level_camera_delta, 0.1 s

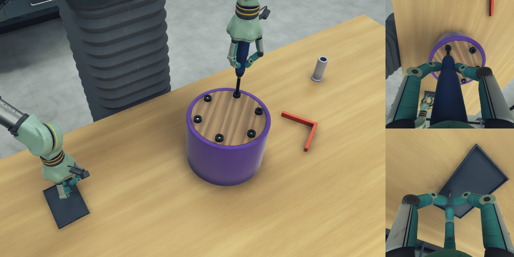R -379 944 572, 0 100 0, -77 0 -64, 11, tips 0 -14 133, 12 7 133, -12 7 132. L 139 642 802, 0 100 -4, 97 -1 -25, 21, tips 0 19 146, 20 -13 146, -11 -6 145. Base. Camera 973, 0 76 65, 100 0 0

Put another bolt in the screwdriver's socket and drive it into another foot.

R501500499500500500500i500500500m500500500 L501520502500500501485t500475486i469520479m527515479 B500500500
